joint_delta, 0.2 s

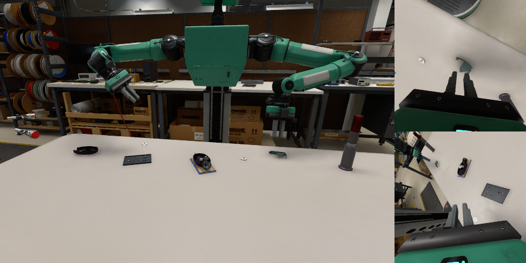R joints 34 85 -43 119 -56 64 -33, 434 -323 1008, 0 71 -71, 79 -43 -43, 12. L joints 49 74 -80 137 -128 73 81, 377 306 859, 18 -2 -98, -24 97 -7, 18. Torso joints 668. Base. Camera 1291 103 1170, -93 -16 -33, -17 99 0

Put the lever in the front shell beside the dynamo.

R500499500500499500501500 L459494512501457492692500 B500500500
